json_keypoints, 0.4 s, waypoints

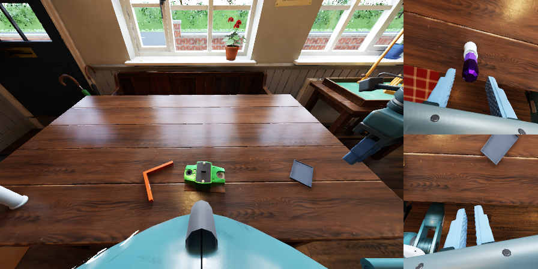R 300 -349 285, 0 1 -100, 28 -96 -1, 14. L 307 686 255, 2 -1 -100, 2 -100 1, 48. Base. Head 0 43. Camera 112 0 531, 73 0 -68, 0 -100 0
{"right": {"points": [299.7, -350.1, 405.4, 295.2, -333.1, 285.5, 304.5, -365.6, 285.3]}, "left": {"points": [304.2, 686.3, 374.8, 307.6, 651.6, 255.1, 306.5, 719.5, 254.6]}, "base": [0.0, 0.0, 0.000], "head": [-0.001, 0.752]}

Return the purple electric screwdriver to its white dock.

{"right": {"points": [299.7, -350.0, 405.5, 295.2, -333.0, 285.6, 304.5, -365.5, 285.4]}, "left": {"points": [304.3, 686.0, 417.7, 307.4, 651.4, 297.9, 306.0, 719.3, 297.5]}, "base": [0.0, -0.1, 0.000]}
